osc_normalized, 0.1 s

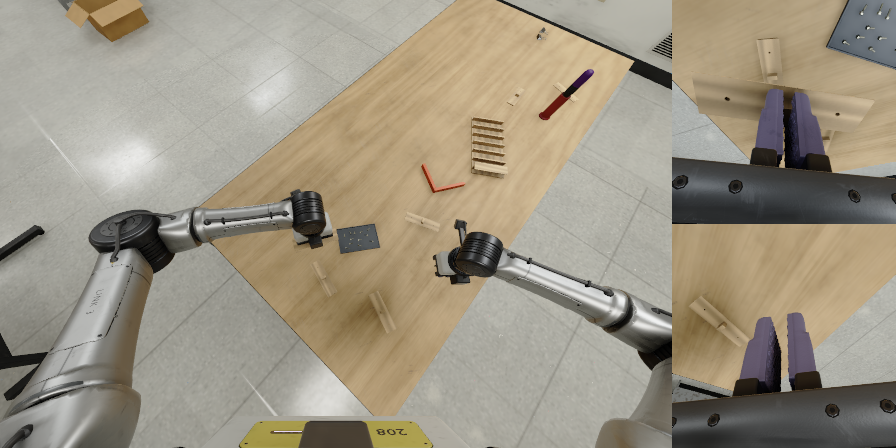R 341 -299 950, 0 0 -100, 0 -100 0, 10. L 429 60 964, 0 0 -100, 27 -96 0, 7. Base. Head 0 69. Camera 216 0 1611, 37 0 -93, 0 -100 0

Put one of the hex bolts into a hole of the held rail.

[0.000, 0.000, 0.000, 0.000, 0.000, 0.000, 0.79, 0.000, 0.000, 0.000, 0.000, 0.000, 0.000, 1.00, -0.012, 0.007, 0.069, 0.000, 0.000]
